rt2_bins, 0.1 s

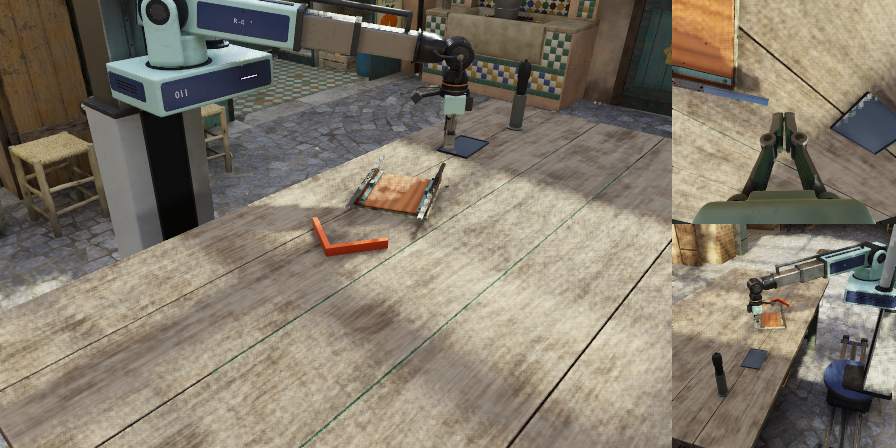R 583 428 83, 0 0 -100, -64 77 0, 2. Base. Camera 1292 -750 610, -60 63 -50, 73 68 0

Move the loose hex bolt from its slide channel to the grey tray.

0 121 145 128 128 126 137 255 128 128 128
